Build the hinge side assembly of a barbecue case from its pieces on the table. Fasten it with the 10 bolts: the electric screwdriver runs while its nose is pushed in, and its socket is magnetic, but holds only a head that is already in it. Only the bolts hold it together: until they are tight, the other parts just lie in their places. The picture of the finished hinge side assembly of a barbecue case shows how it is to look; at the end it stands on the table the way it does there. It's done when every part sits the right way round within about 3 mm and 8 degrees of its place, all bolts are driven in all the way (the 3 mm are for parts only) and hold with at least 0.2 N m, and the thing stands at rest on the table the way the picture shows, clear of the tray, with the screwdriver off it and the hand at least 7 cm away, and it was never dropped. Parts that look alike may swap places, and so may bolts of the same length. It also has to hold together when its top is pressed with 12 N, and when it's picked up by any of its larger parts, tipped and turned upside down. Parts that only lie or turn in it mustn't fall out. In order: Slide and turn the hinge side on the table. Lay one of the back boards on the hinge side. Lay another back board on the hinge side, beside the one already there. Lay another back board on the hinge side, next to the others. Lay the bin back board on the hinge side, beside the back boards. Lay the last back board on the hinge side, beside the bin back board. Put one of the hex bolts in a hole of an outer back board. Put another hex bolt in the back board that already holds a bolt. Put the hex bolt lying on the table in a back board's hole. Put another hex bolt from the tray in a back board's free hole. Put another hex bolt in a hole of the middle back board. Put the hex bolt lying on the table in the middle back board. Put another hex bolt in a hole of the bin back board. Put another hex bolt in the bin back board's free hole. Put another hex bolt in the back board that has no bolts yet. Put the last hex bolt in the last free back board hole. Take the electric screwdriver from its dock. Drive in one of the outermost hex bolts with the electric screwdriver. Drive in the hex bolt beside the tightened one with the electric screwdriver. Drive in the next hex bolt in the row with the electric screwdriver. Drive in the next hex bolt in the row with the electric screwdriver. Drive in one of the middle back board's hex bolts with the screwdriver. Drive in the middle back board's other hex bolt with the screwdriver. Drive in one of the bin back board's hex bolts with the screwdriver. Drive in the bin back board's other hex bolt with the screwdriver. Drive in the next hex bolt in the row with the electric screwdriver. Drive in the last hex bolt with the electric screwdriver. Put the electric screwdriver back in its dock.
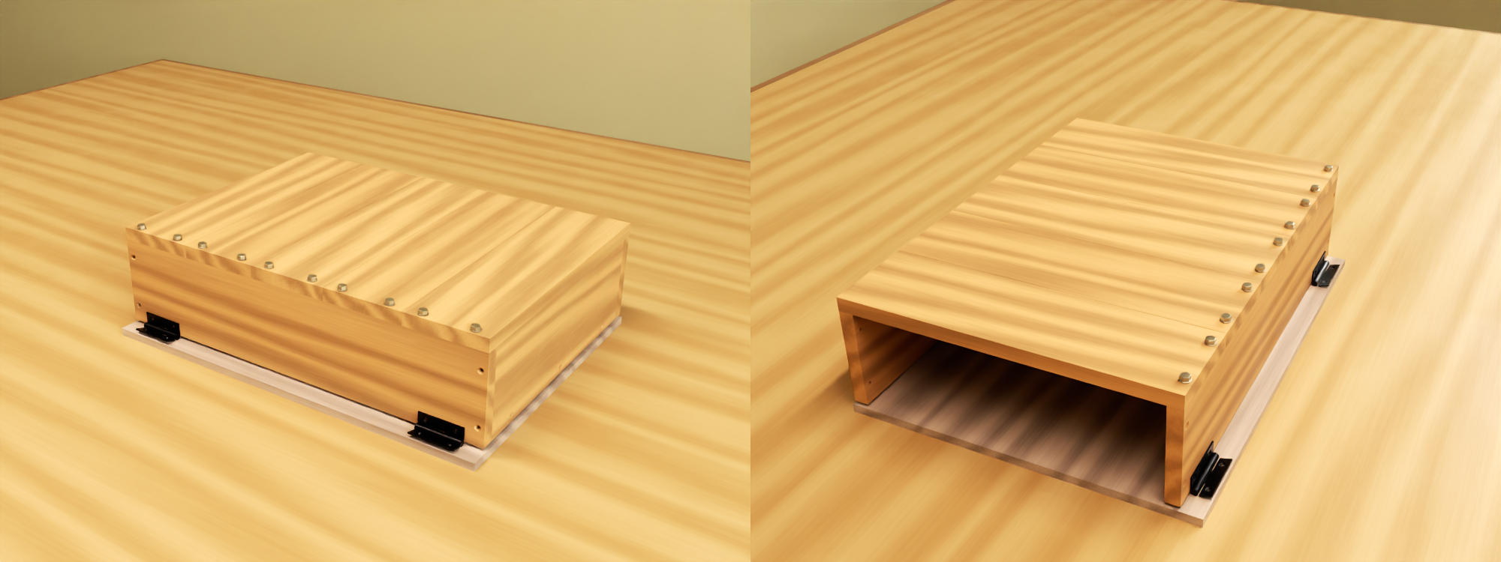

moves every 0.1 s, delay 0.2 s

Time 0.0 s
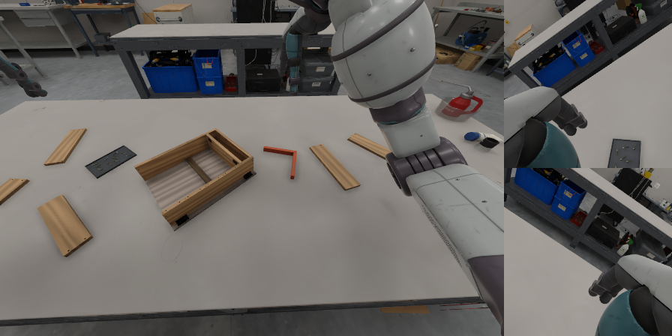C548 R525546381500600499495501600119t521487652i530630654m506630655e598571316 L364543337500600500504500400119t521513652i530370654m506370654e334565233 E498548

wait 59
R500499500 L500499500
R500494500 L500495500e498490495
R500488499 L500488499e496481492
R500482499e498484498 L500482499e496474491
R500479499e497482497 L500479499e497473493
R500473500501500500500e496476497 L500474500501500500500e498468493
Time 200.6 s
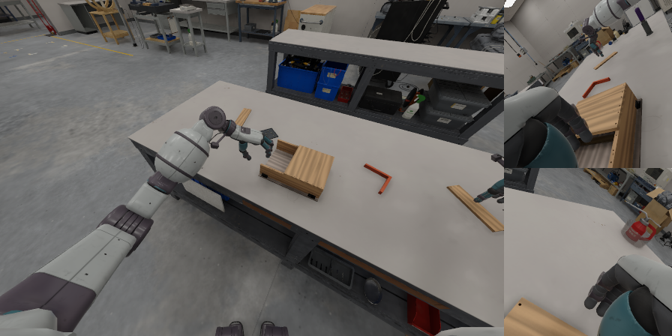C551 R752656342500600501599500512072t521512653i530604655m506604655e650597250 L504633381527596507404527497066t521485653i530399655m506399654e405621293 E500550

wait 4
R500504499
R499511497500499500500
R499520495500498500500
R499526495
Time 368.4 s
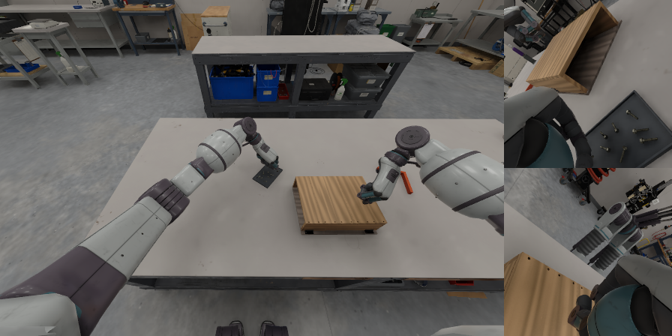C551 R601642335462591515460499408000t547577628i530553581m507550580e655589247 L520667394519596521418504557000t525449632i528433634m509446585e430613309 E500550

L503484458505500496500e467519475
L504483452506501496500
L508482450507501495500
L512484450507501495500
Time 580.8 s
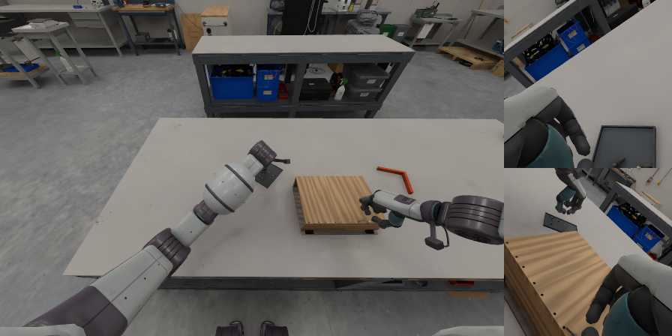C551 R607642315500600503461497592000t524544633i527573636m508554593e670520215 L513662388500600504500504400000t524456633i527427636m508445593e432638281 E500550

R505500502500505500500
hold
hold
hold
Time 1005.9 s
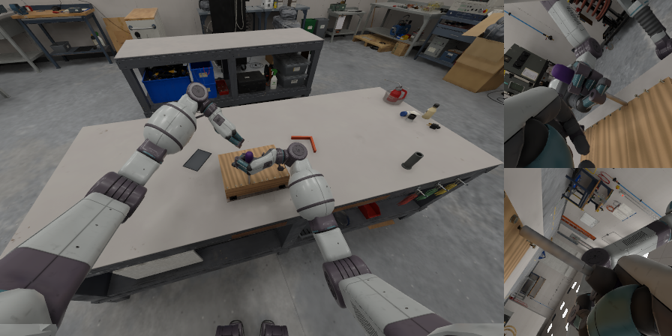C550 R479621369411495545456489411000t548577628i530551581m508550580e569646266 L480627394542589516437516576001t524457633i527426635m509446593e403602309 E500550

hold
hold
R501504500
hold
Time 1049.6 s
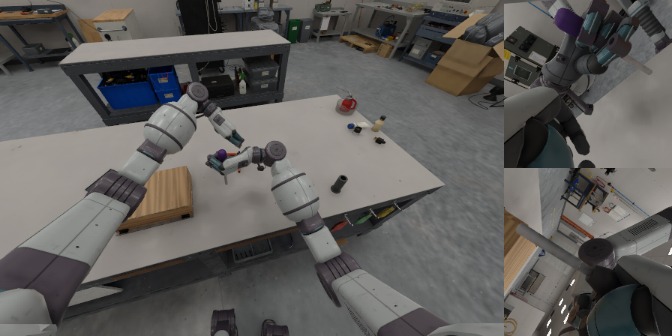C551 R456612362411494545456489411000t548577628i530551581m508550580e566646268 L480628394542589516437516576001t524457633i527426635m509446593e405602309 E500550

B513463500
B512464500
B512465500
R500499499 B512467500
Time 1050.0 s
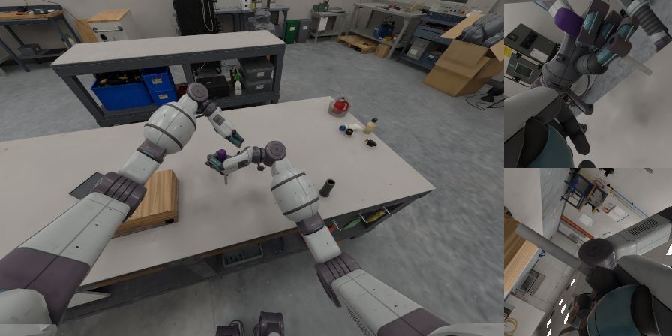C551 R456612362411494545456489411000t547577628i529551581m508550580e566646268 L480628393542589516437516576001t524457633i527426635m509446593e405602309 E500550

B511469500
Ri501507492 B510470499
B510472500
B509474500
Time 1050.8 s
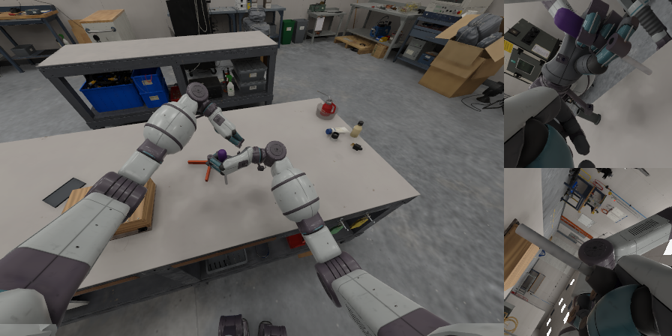C551 R456612362411494545456489411000t547577628i529551581m508550580e565646268 L480628394542589516437516576001t524457633i527426635m509446593e404602309 E500550

B505484500
B505486500
B504488500
B504491500
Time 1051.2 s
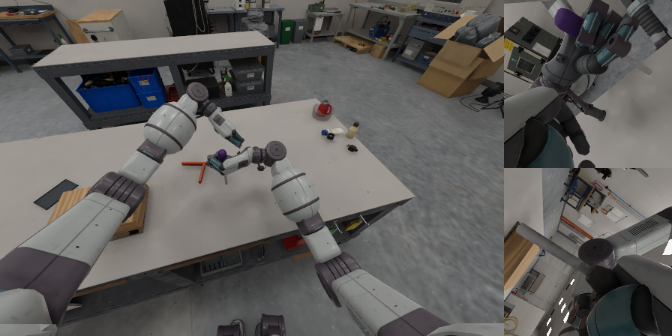C551 R456612362411494545456489411000t548577628i530551581m508550580e564646267 L480628394542589516437516576001t524457633i527426635m509446593e403602309 E500550

B503493500
Ri501507492 B502495500
hold
hold
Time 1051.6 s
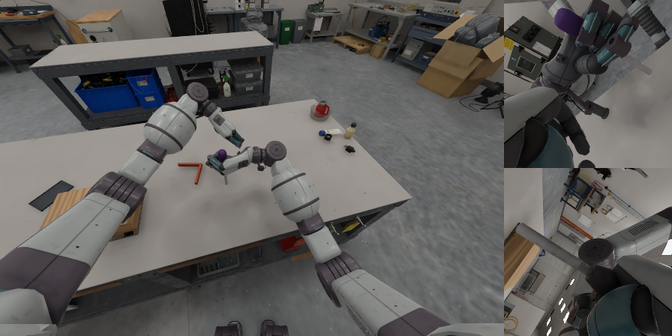C551 R456612362411494545456489411000t548577628i530551581m508550580e564646267 L480628394542589516437516576001t524457633i527426635m509446593e403602309 E500550

hold
Ri500507492
hold
hold
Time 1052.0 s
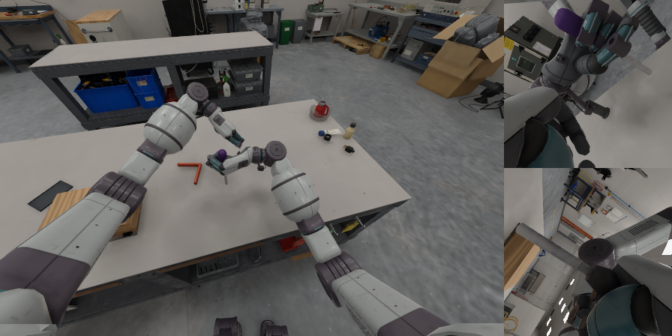C550 R456612362411494545456489411000t548577628i530551581m508550580e564646267 L481627394542589516437516576001t524457633i527426635m509446593e403602309 E500550

hold
hold
hold
hold
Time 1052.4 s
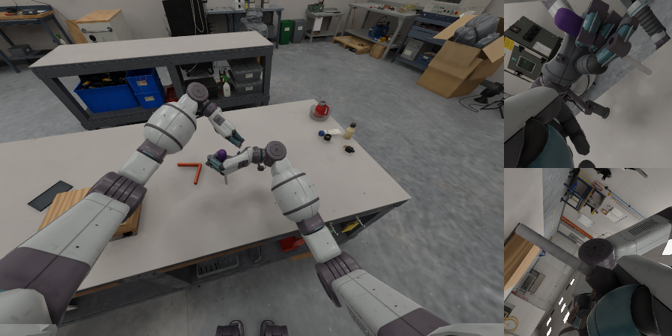C551 R456612362411494545456489411000t547577628i529551581m508550580e564646267 L480627394542589516437516576001t524457633i527426635m509446593e403602309 E500550

Ri501507492
hold
hold
hold
Ri502507491
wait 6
Ri501507492
hold
hold
Rm500504496
hold
hold
hold
hold
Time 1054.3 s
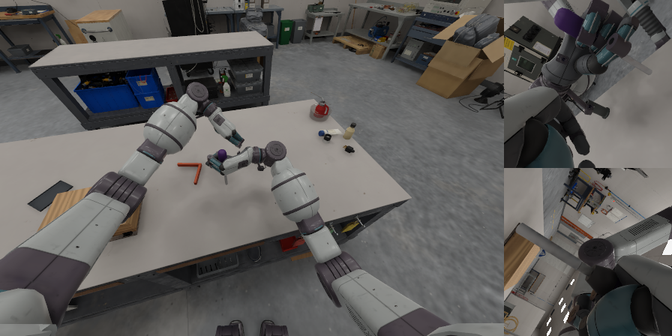C551 R456612362411494545456489411000t548577628i530551581m508550580e564646267 L480628394542589516437516576001t524457633i527426635m509446593e403602309 E500550

Ri500507492
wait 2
R501498500 L499500500500499500500
R503492500 L496498499499497500500
R507483500e510497504 L492497497498493500500
R512472499500501499500e525491510 L486494495497488500500
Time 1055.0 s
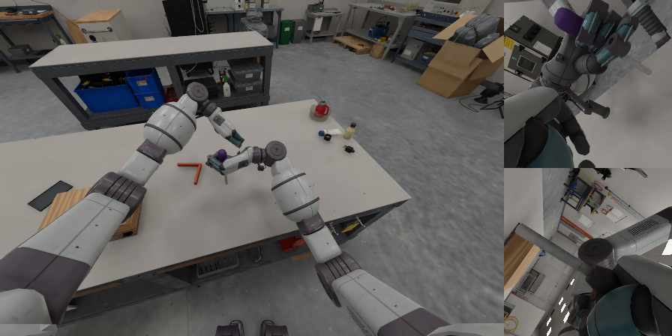C551 R456611362411494545456489411000t547577628i529551581m508550580e564646267 L480627393542589516436516575001t524457633i527426635m509446593e402602308 E500550

R516464498500502499500i501507492e530489513 L481493494496485501500
R519458499500502500500 L478491494495482501500
R519457498 L477492494495481500500
R520457498500501500500e508494508 L476492494495481500500
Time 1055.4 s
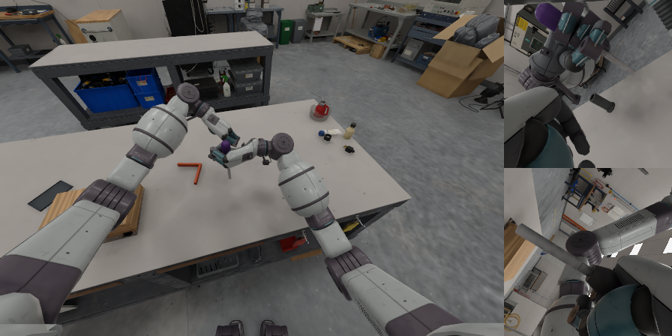C551 R463595362412494547453489412000t547577628i529551581m508550580e573642272 L472624391536591520420519557001t524457633i527426635m509446593e394605302 E500550

R522458499500502500500 L475491495495481500500
R525460498499503500500i502507492 L476492494495481500500
R528461498500503500500 L477492494495481500500
R530463497500503500500 L478492494495481500500
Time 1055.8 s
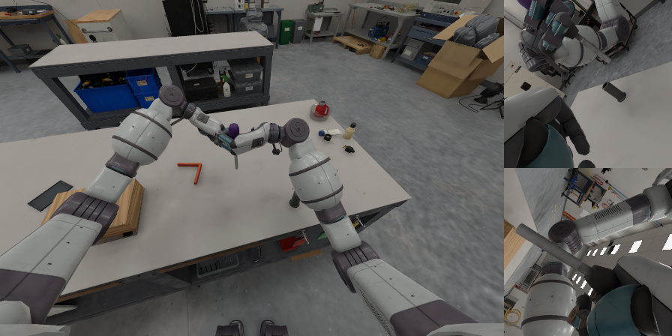C551 R471581361413495550451489413000t547577628i530551581m508550580e578639275 L463621389531593522409522535001t524457633i527426635m509446593e384607293 E500550

R532466498500503500500 L477492494495481500500
R534469498500503500500m500504495 L476492494495481500500
R537473498500503500500 L476492495495481500500
R540478497500503500500e526493495 L477492495495481501500
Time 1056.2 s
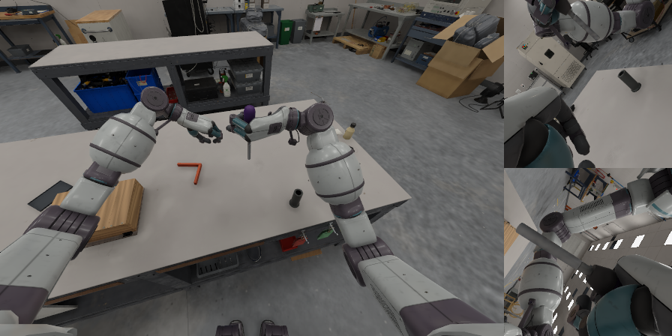C551 R484567360416495553447490416000t548577628i530551581m508550580e586635277 L453618387524594523403523508001t524457633i527426635m509446593e375607284 E500550

R543485497500504500500 L478492494495481501500
R545493497500504500500i501508492 L478492494496481501500
R545502497500504500500 L478493494496481500500
R543511497500504500500e523504472 L477492494495481500500
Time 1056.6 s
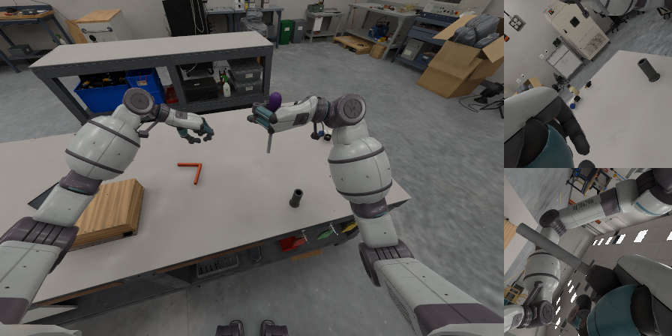C551 R502560359419495558443490419000t548577628i530551581m508550580e597633274 L443615385517596521404521480001t524457633i527426635m509446593e366606276 E500550

R541519497499504500500 L477492494495481500500
R539526498499504500500 L476491495495481501500
R537531498500503500500 L476492495495481501500
R533535499500503500500 L477492495495481501500
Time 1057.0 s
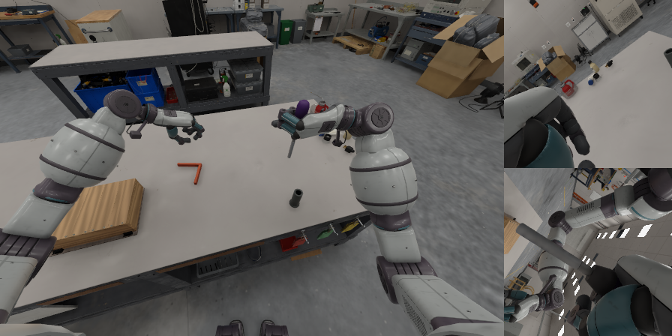C551 R519567358422494562438489422000t548577628i530551581m508550580e605635262 L434612382511598518414518453001t524457633i527426635m509446593e359603268 E500550

R530538499500503499500i500508492e507508468 L477493494495481501500
R527540499499503499500 L477492494495481501500
R525540498499503499500 L477491495495481501500
R524541499e502506473 L477492495495481501500
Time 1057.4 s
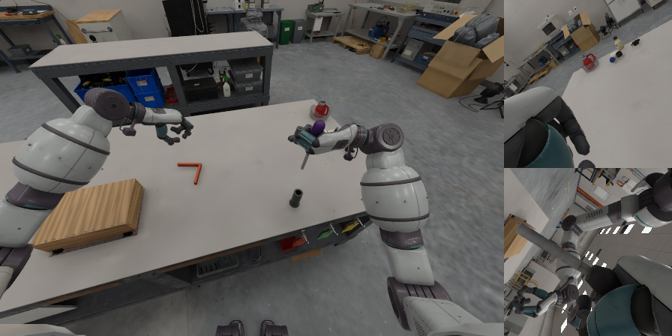C551 R532581358425494565435490424000t547577628i529551581m508550580e607639249 L424609380506599513430513430001t524457633i527426635m509446593e353599263 E500550

R522542500499502499500 L477492495495481501500
R520543500499502499500i501507492 L477492495495481501500
R518544499499502499500e498506479 L477492495495481501500
R517542499499502499500i502507492 L477493495495482501500
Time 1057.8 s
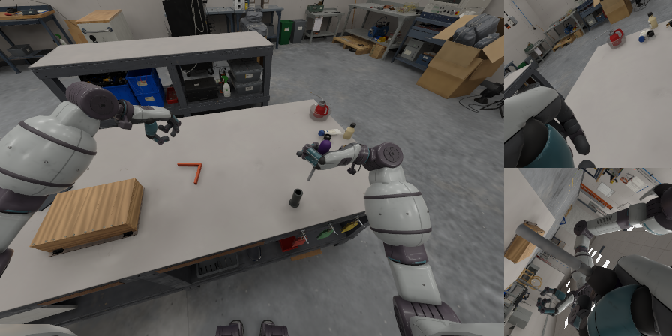C551 R542599358427494568433490426000t547577628i529551581m508550580e606642239 L414606378502600507451507413001t524457633i527426635m509446593e349595259 E500550

R516537499499502499500e500503485 L479493496495484501500
R512527500 L485494497497488501500
R507517500499501499500 L491497498498492501500
R503508500 L496499499
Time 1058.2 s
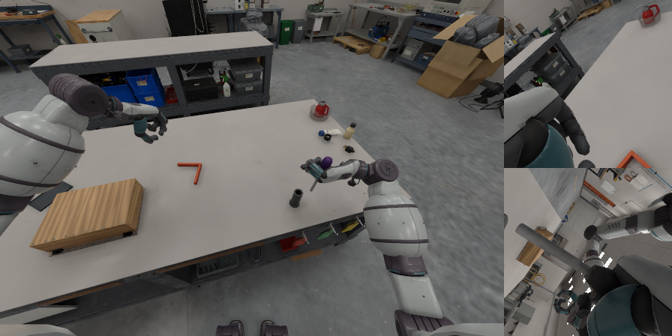C551 R548614357428494569431489428000t548577628i530551581m508550580e605643233 L406603376501600501472501404001t524457633i527426635m509446593e347592258 E500550

hold
hold
hold
hold
hold
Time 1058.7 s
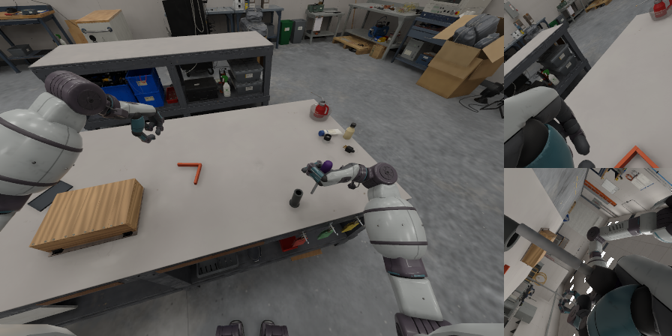C551 R549616357429494570431489428000t548577628i530551581m508550580e605643232 L405602375500600500475500403001t524457633i527426635m509446593e347592258 E500550

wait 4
Ri501508492
hold
hold
hold
R499499500
R493498501
R485498502
R476497502e492503503
R471497502
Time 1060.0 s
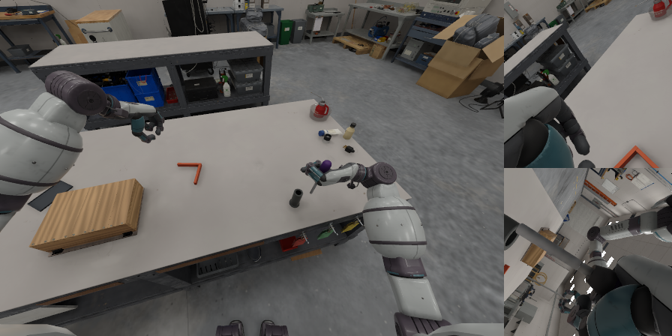C551 R546615358429494570431489428000t548577628i530551581m508550580e604644233 L405602375500600500475500403001t524457633i527426635m509446593e347592258 E500550

R472497503
R476502503e491504503
R485507502
R493515500
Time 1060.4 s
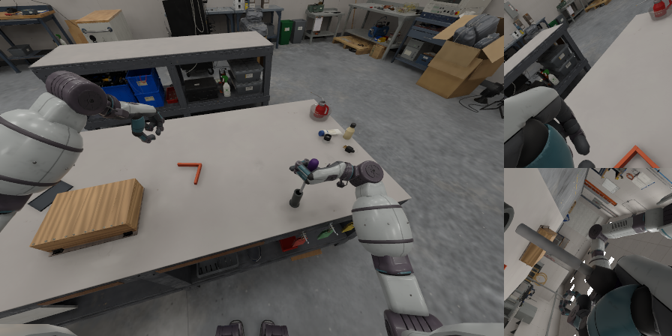C551 R535615359429494570431489429000t548577628i530551581m508550580e600646234 L405603375500600500475500403001t524457633i527426635m509446593e347592258 E500550

R499521500m500503496
R500524500i500508492
R500529500e496503493
R501539500
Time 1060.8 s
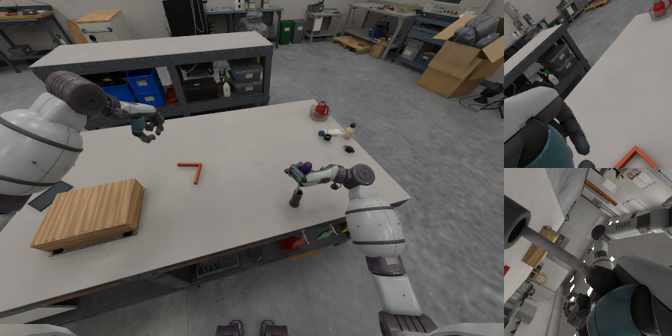C550 R533620360429495570431489429000t547577628i529551581m507550580e598647235 L405602376500600500475500403001t524457633i527426635m509446593e347592259 E500550

R502545500
R502503505500500501500i502507491 L502502506
R503501505m501503496
Ri502507491
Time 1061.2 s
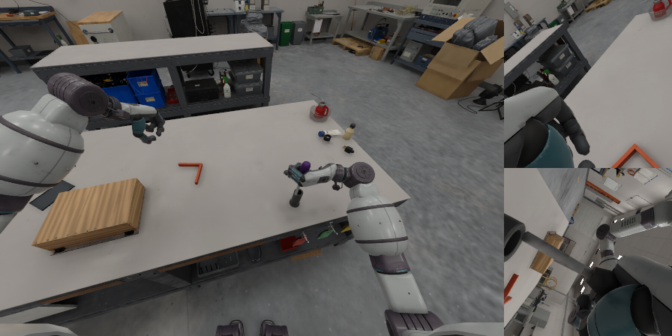C550 R533623360429509570429487431000t547577628i528551582m507550580e603644236 L405603376500600500475500403001t524457633i527426635m509446593e347592259 E500550

Ri502507491m501504495
hold
hold
R500501501
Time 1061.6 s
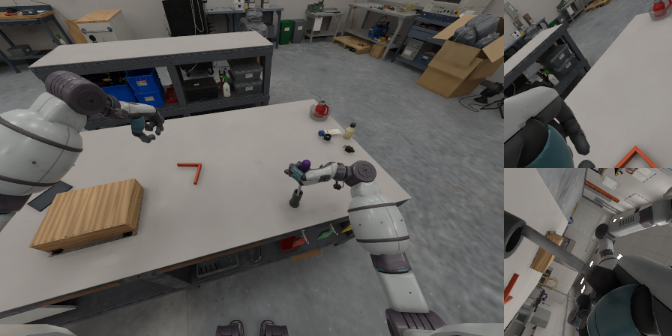C550 R533622360429505570430487430000t547577628i529551581m508550580e602645236 L405602375500600500475500403001t524457633i527426635m509446593e347592259 E500550

R501501501
R501500500
R501500500i502507491
R500499500
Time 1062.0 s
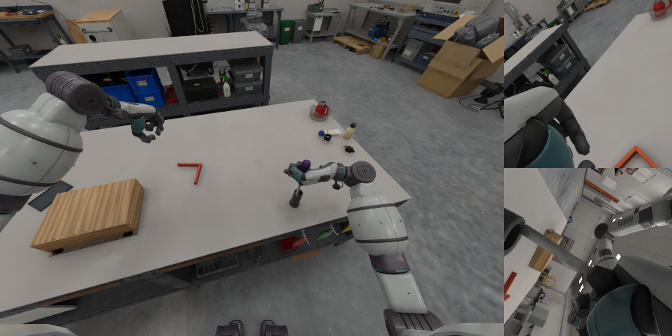C551 R533621360429503570430487430000t547577628i530551581m508550580e601645235 L405603375500600500475500403001t524457633i527426635m509446593e347592258 E500550

hold
hold
R501502500
Rm500505495
hold
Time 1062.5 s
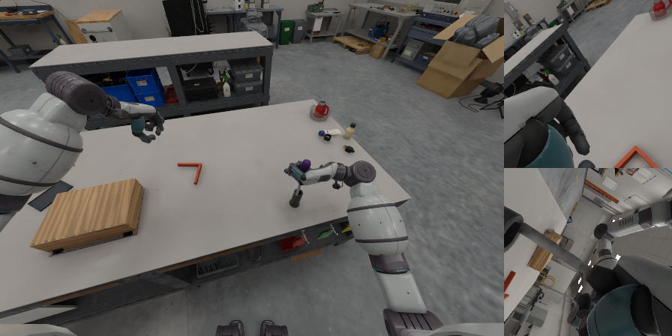C551 R533621360429503570430488430000t548577628i530550581m508550580e601645235 L405602375500600500475500403001t524457633i527426635m509446593e347592258 E500550

Rm499505495
hold
hold
hold
hold
hold
Ri501507492
hold
hold
hold
Rm500506495
hold
hold
hold
hold
Rm501506495
hold
hold
hold
hold
hold
Rm500506495
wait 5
Rm499506494
hold
hold
hold
hold
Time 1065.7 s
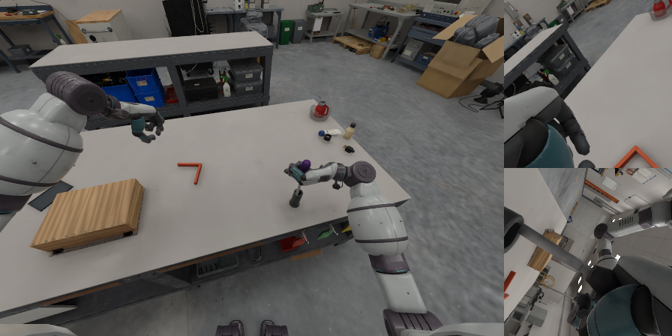C550 R533621360429503570430487430000t548577628i530550581m507550580e601645235 L405603375500600500475500403001t524457633i527426635m509446593e347592258 E500550

hold
hold
Rm501506494
hold
hold
hold
hold
hold
hold
Rm500506494
hold
hold
hold
hold
hold
hold
Ri502507491
hold
hold
hold
hold
hold
hold
hold
Rm499506494
hold
hold
hold
hold
Ri501507491
Rm500506495
hold
hold
Rm501506494
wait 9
R501500500
R501497500
R502494500502500501500m500507495
R504493500503500502500
R507493500504500503500
R508495500505500504500
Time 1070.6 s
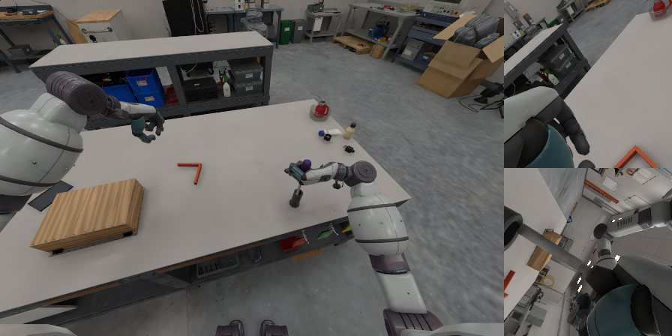C551 R534619360429501570430488429000t548577628i530551581m508550580e600645235 L405603375500600500475500403001t524457633i527426635m509446593e347592258 E500550

R508496500504500504500
R505499500503500502500
R502500500501500501500m499506494
R500501500i502507492
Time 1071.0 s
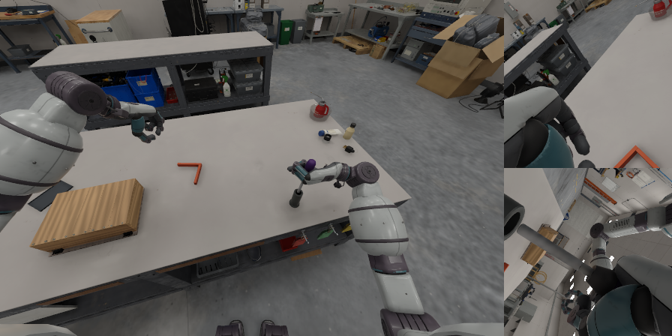C551 R537617360429492570431489429000t548577628i530551581m508550581e598646234 L405603375500600500475500403001t524457633i527426635m509446593e347592258 E500550

hold
hold
hold
Rm500506494
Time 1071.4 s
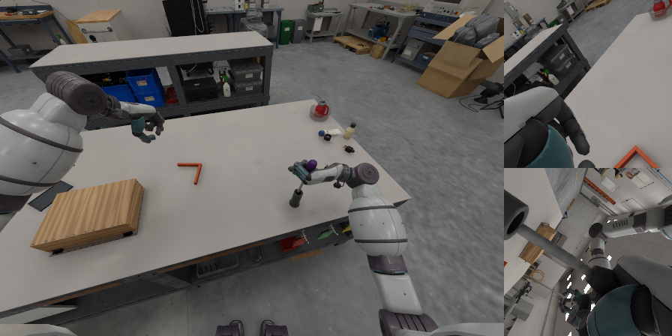C551 R537617360429491570431489429000t548577628i530551581m508550580e598647234 L405603375500600500475500403001t524457633i527426635m509446593e347592258 E500550

Ri501507492
hold
hold
hold
Rm501506494
hold
hold
hold
hold
hold
hold
hold
hold
Rm500506494
hold
hold
hold
hold
Rm499507494
hold
hold
hold
hold
Rm500506494
hold
hold
hold
Rm501506494
hold
hold
hold
hold
hold
hold
Rm500506494
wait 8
R500500500499500499500i502507491
Rm499506494
R500501500499500499500
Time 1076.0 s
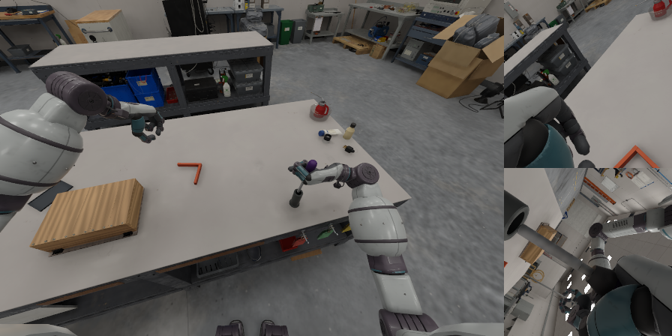C551 R537617360429491570431489429000t548577628i530551581m508550580e598647234 L405603375500600500475500403001t524457633i527426635m509446593e347592258 E500550

R500503500499500499500
R500505500m500506494
R500506500499500499500
R500506500
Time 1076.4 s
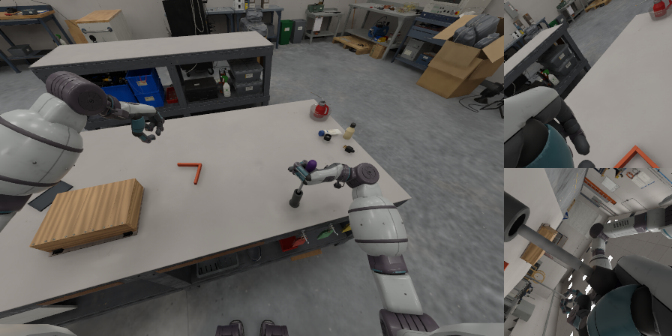C551 R537618360429493570431489429000t548577628i530550581m507550580e598646234 L405603375500600500475500403001t524457633i527426635m509446593e347592258 E500550

R500506500i501507491e501498498
R500506500
R500505499
R500506499
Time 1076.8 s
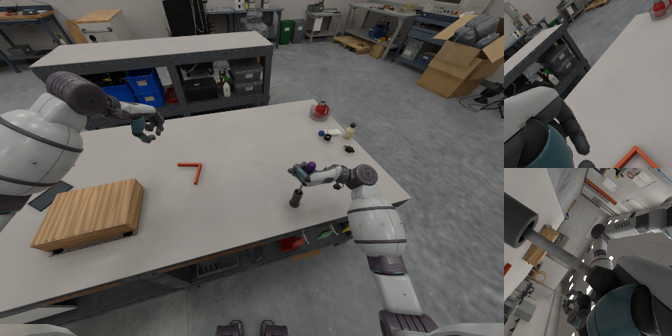C551 R537621361429493570431489429000t548577628i530550581m507550580e598646234 L405603376500600500475500403001t524457633i527426635m509446593e347592258 E500550

R500506500
R500506500
R500506500
R500505500
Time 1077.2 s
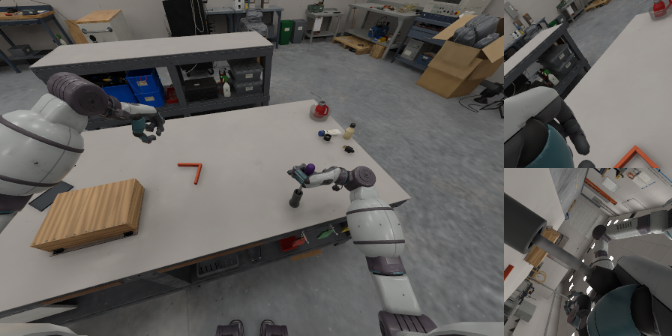C551 R537624361429493570431489429000t548577628i530550581m507550580e597647233 L405603376500600500475500403001t524457633i527426635m509446593e347592258 E500550

R500505500
R499506500i501507492m501506494
R500506500
R500505500
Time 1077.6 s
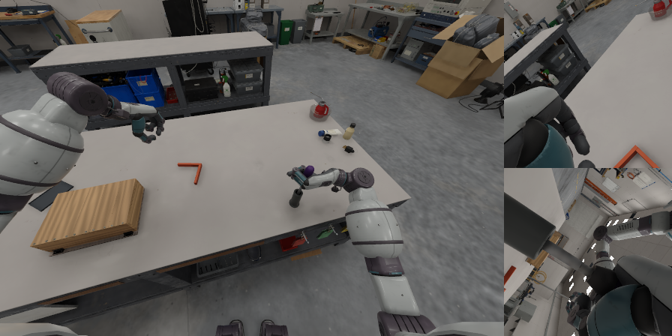C551 R537627361429493570431489429000t548577628i530550581m507550580e596647233 L405603376500600500475500403001t524457633i527426635m509446593e347592258 E500550

R500505500
R500506500
R500506500
R500505500
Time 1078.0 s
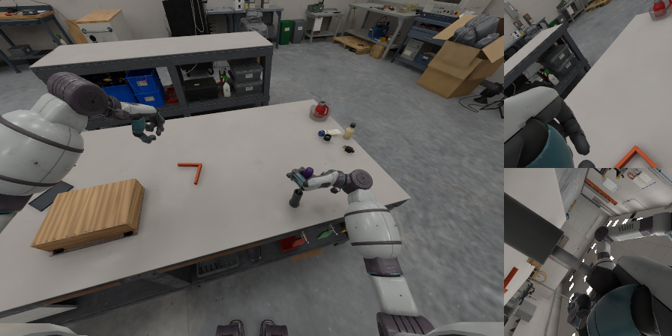C551 R537629361429493570431489429000t548577628i530551581m508550580e596648233 L405603376500600500475500403001t524457633i527426635m509446593e347592258 E500550

R500505500
R500506500m500506494
R500506500
R500506500
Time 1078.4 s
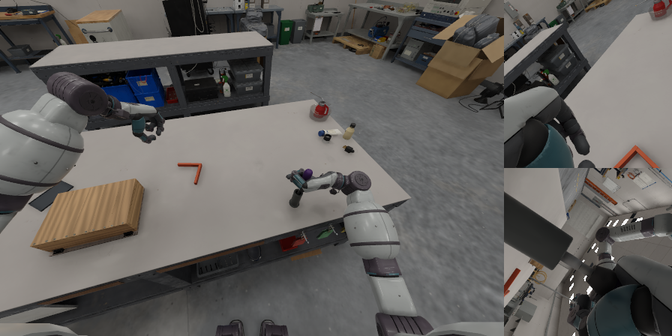C551 R537631361429493570431489429000t548577628i530551581m508550580e595648233 L405603376500600500475500403001t524457633i527426635m509446593e347592258 E500550

R500505500
R499505500e502499499
R499505500
R500506500m499506495
